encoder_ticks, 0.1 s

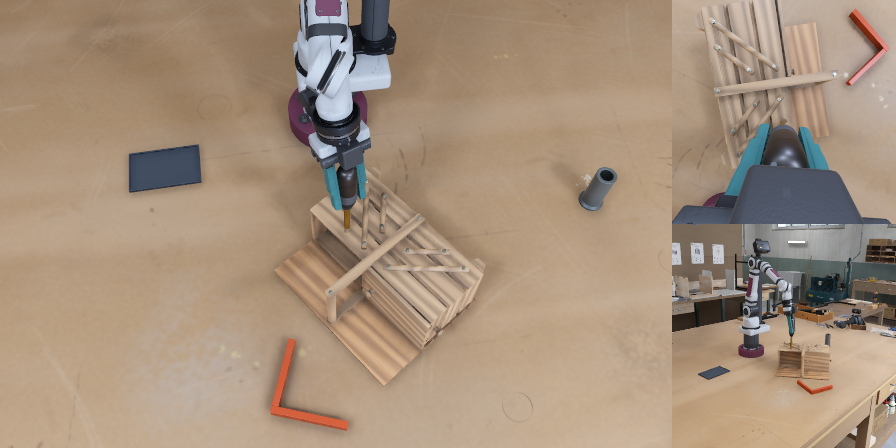R joints 5 3 117 -8 57 -45, 350 -5 237, 20 8 -98, 36 -93 -1, 33. Camera 879 -82 1090, -49 5 -87, 13 99 -1
2099,2078,3383,1954,2698,1533,33

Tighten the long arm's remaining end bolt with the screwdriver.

2099,2082,3391,1960,2682,1536,0
